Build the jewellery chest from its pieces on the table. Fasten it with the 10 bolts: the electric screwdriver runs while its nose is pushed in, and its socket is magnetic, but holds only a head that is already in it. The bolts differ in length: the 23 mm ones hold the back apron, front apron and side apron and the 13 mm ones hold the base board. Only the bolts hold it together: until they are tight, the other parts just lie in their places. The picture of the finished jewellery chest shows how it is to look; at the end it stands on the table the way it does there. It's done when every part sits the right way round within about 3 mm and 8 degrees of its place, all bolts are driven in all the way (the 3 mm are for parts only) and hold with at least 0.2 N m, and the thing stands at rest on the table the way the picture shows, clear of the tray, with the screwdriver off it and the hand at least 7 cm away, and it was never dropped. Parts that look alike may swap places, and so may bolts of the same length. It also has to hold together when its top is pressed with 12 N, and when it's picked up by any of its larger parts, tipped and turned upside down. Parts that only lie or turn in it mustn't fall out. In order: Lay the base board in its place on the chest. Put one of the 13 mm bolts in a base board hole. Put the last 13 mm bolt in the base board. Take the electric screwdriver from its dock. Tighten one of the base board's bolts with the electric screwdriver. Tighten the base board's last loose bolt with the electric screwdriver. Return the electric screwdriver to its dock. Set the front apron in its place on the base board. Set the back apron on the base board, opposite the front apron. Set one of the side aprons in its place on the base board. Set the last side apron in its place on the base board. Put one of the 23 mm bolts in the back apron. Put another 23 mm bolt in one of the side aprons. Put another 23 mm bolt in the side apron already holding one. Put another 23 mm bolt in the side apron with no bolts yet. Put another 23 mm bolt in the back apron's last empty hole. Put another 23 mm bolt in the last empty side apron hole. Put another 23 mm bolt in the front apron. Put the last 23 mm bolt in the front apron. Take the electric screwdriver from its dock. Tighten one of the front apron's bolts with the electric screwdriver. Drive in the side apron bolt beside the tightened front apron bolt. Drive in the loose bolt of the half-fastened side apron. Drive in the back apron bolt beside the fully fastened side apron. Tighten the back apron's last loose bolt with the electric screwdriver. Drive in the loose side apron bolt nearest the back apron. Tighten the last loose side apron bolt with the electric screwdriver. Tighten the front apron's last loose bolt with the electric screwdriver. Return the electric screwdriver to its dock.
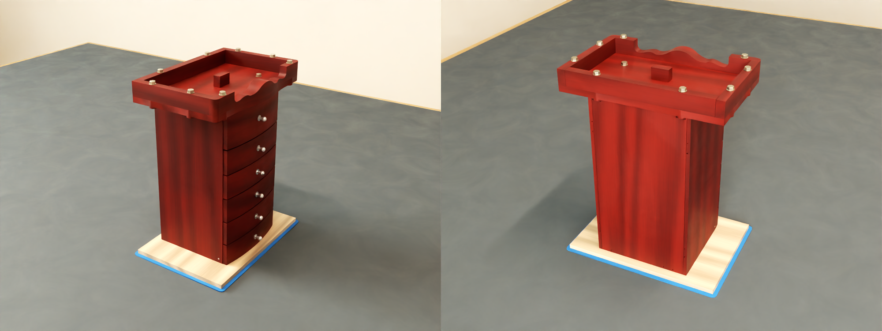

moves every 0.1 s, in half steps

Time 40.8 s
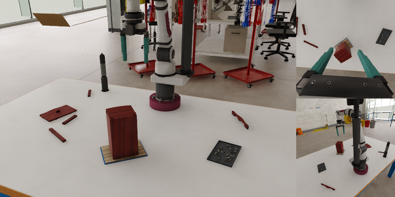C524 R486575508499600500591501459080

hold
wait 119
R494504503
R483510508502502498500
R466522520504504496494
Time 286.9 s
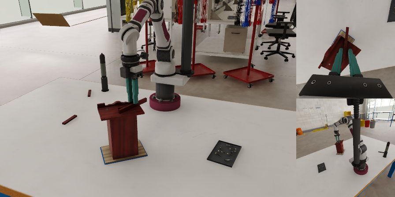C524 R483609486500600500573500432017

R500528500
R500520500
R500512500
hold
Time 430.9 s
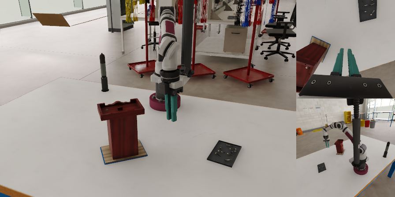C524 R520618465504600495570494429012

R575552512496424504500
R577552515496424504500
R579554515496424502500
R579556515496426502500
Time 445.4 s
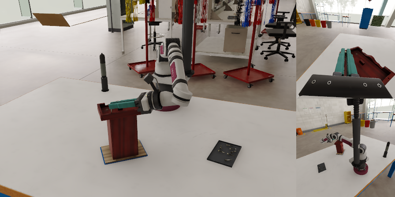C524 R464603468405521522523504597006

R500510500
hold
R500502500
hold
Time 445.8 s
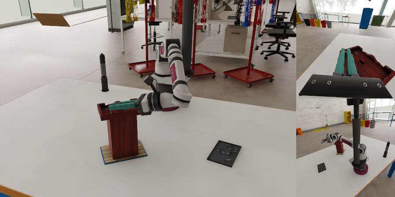C524 R464604468405521522523504597006

hold
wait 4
R500504500
R500510500
R500514500
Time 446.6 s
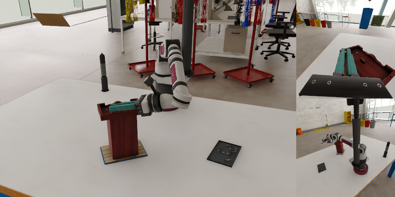C524 R464606468405521522523504597006

R500514500500500500514
R500508500500500500506
hold
R500500500
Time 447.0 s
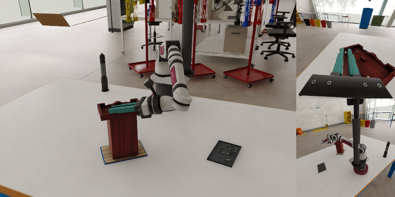C524 R464607468405521522523504597012

hold
R504496498
R508492499
R510486497
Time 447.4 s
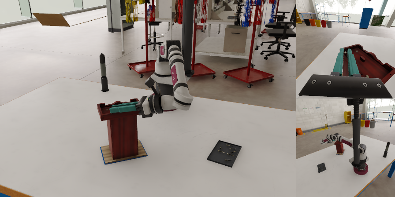C524 R465606468405521522523504597012

R510480497
R506476497
R504476500
R502484500
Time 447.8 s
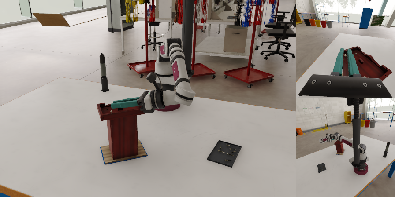C524 R466601468405521522523504597012

R500494500
hold
hold
hold
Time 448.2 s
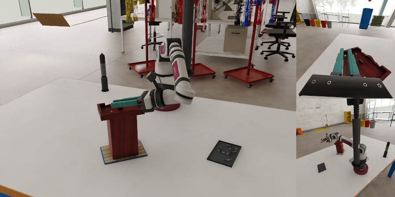C524 R466601468405521522523504597012

hold
hold
hold
hold
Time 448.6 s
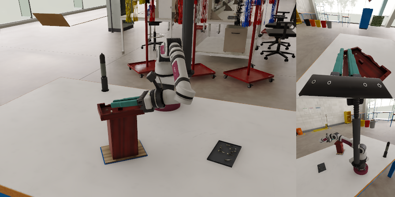C524 R466601468405521522523504597012

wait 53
R504494500500500498500
R508486499500498496500
R528482497499496492500
R555484496498494484500
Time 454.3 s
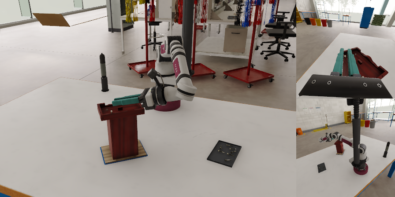C524 R469599468405524520522504598012

R583492497497492475500
R601504497495490469500
R611518500496490465500
R616528503494492463500
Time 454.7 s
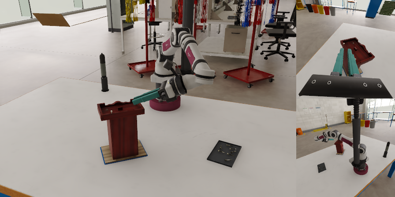C524 R488599467410542513516503599012

R616538507495494459500
R613546513493498457500
R609552518495500455503
R608556522497502455500
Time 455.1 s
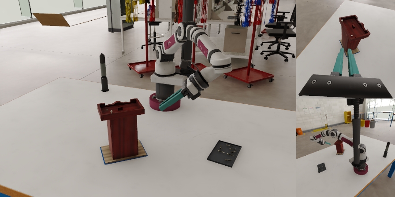C524 R511608470425566508513503599015

R606560524499502456496
R604564526499504458500
R602566527499504458500
R602566527501504458500
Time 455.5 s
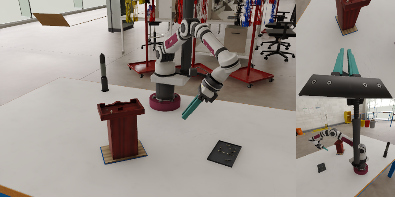C524 R532620475447584508515500599011

R602566527503506458500
R602568527502506460500
R600568527500506460500
R602568527500506460500
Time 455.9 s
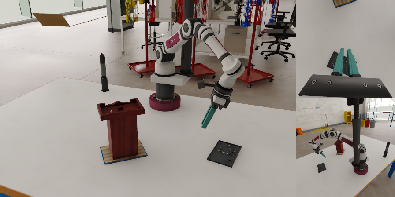C524 R552634481471595511517494598011

R600568527502506460500
R595568529502506462500
R582564525500506468500
R561562517499504476500
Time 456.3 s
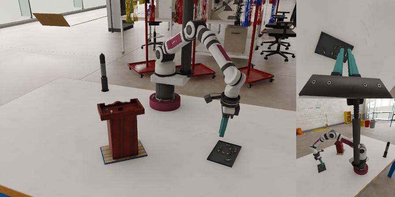C524 R571647487495599513519488598011

R537552510500502484500
R517540506
R504524502500502496500
hold
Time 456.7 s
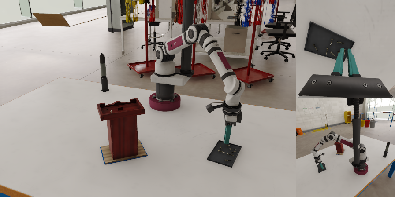C524 R576656488502599513519487597011

R500502498
hold
hold
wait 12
R500502500
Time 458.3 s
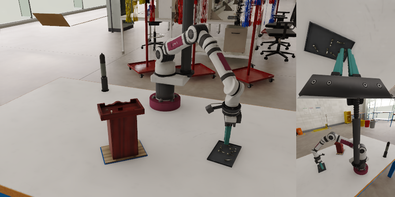C524 R576656488502599513519487597011

R500508502500502500500
R500516502
R500520502500502500500
R502520500500502500500
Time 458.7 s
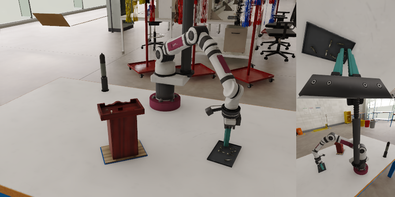C524 R576659488503599513521487597011

R502514500
R500506500
R500502500
hold
R500502500500500500489
hold
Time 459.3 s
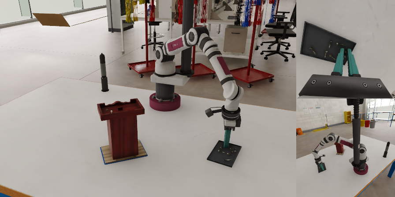C524 R576660488503599513521487597011

hold
hold
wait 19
R500494502
R496482502500500502500
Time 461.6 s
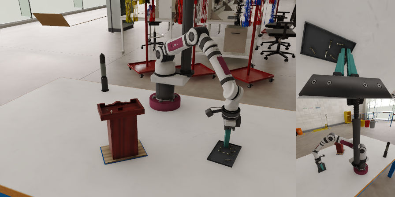C524 R576660488503599513521487597006

R482462502501500508500
R466446502504500517500
R441438503507500527500
R421436505510498537500
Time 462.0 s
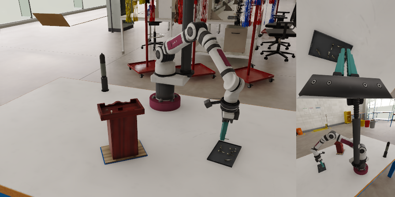C524 R571652489496599514522487597006

R411434506509498541500
R415438507509500541500
R435454505508500533500
R457472505505500525500
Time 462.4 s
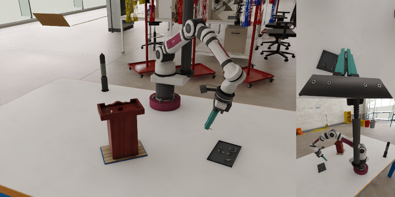C524 R554638490469593520525488596006

R479486504
hold
R498500500
hold
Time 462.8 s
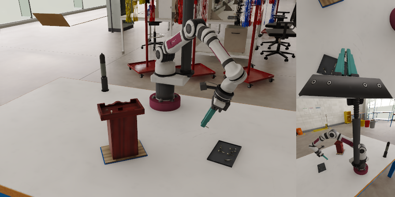C524 R551637490464591520526489596006

hold
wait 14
R498498502502500502500
R486490502501498506500
R470480503500498514500
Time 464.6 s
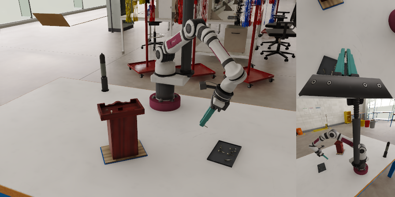C524 R549635490461590521525489596006

R445464502501496526500
R425448504504496539500
R411436506505496545500
R405432507505496549500
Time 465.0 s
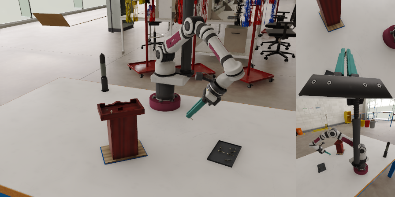C524 R534625491439577521525494597006

R403432507504496551500
R403432505506496553500
R403434503506496553500
R405436501506498553500
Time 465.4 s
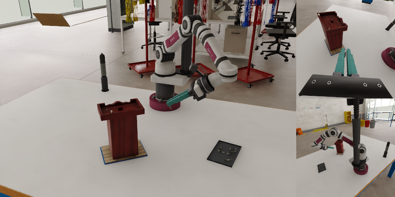C524 R514611492417551521524499597006

R407440502506498551500
R411446504507498549500
R417452503507498543500
R427462502508498535500
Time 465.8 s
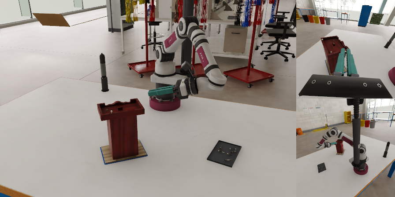C524 R496601492405522522523502597006

R439474501507500527500
R454488501506500521500
R470504501505500513500
R484516500501500506500
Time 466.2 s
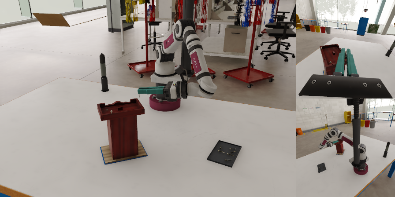C524 R488600492403510522523501597006

R494518501
R498514502500500500500
hold
hold
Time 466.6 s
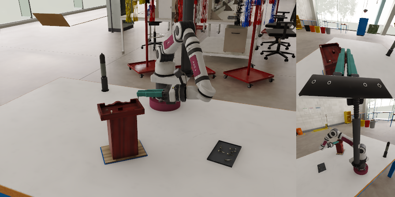C524 R487602493403509523523501597006

hold
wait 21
R500500498
R500502498
R500506498
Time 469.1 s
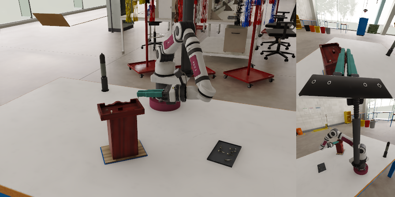C524 R487602492403509523523501597006

R500510500
R500510500
R500508500
R500506500
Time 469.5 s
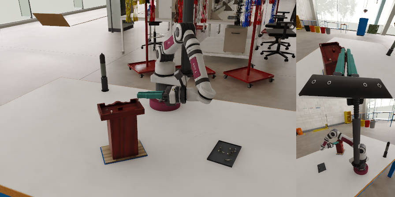C524 R488604492403509523523501597006

hold
hold
R498504500
hold
hold
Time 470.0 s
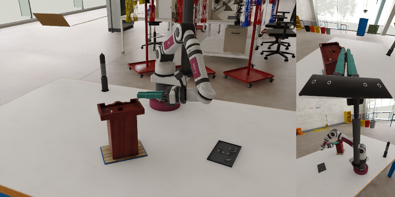C524 R487604492403509523523501597006

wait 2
R500502500
R500498500
R500496500
R500492500
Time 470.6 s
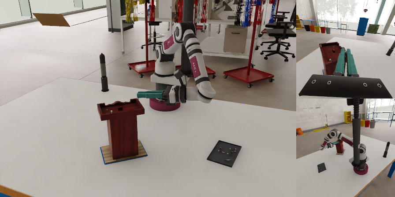C524 R487603492403509523523501597006

hold
hold
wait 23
R498502502
R498504502
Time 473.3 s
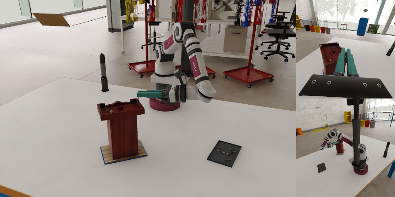C524 R487603492403509523523501597006

R500506502
R502506500
R502506500
R500504500
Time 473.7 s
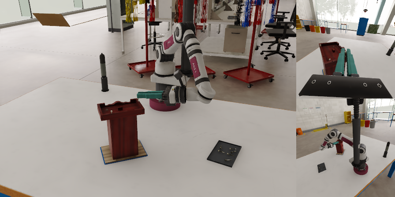C524 R487604493403509523523501597006

hold
hold
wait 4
R500502500
R500506500
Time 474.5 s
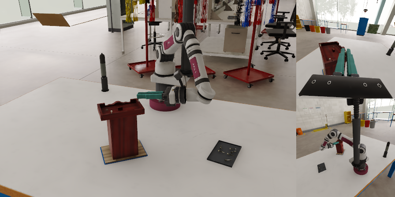C524 R487604493403509523523501597006

R500512500
R500514500
R500512500500500500514
R500508500500500500506
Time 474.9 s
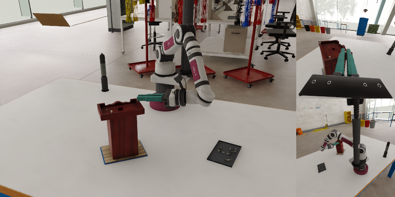C524 R487607493403509523523501597006

hold
hold
hold
hold
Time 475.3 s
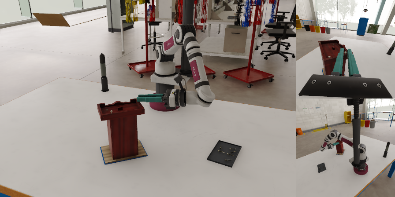C524 R487607493403509523523501597012

hold
R504496498
R508492497
R510486497
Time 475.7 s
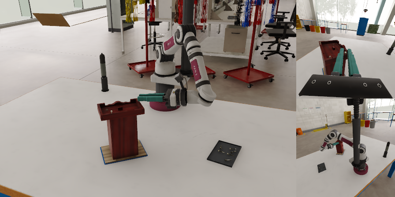C524 R488606492403509523523501597012

R510480499
R506476499
R502478498
R500486500
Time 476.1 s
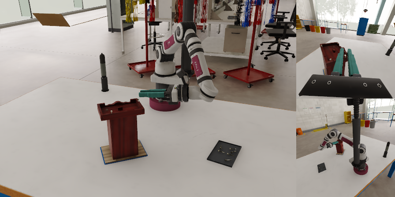C524 R490602492403509523523501597012

hold
hold
hold
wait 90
R502496498
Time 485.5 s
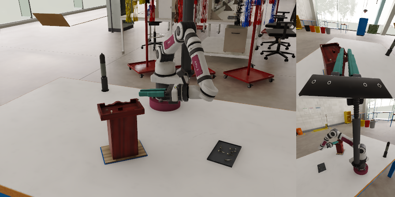C524 R490601492403509523523501597012

R508490497500500496500
R525494491500498484500
R548506483499494470500
R569526476499492454500
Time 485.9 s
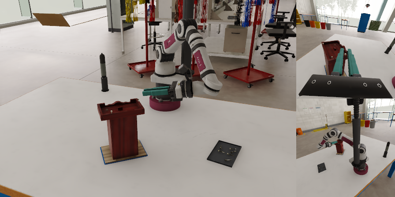C524 R495601490404519521521499598012

R586544469501492440500
R594560466502492432500
R597566464502492426500
R597570464500492424500
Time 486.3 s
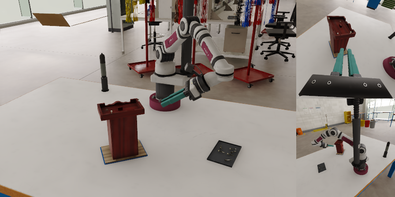C524 R510610485417553517514491599012

R599570463500492424500
R601572463498492423500
R601570461498492423503
R601568461498494423500
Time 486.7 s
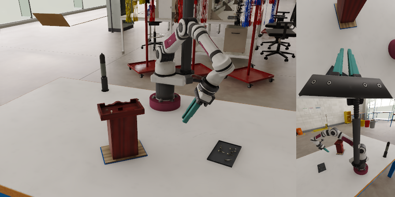C524 R533626477459590514501484599012

R601566463497494423500
R601566463495494423496
R601562461492494425495
R595560460492496427500
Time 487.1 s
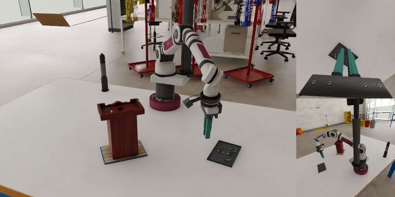C524 R553639470508599513489488599010

R589560464490498430500
R574556468490500443500
R551554478491500459500
R528546485495500475500
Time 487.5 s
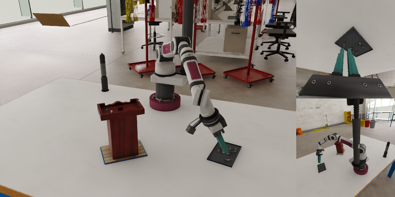C524 R568651464545589509484498599010

R511534493
R502520498498502496500
R500510500
hold
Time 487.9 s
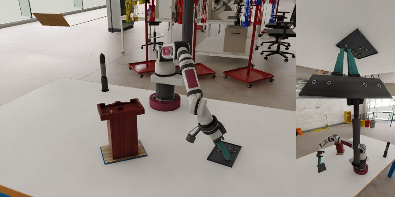C524 R570655463549587507485500599010

hold
hold
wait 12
R500502500
R500510500
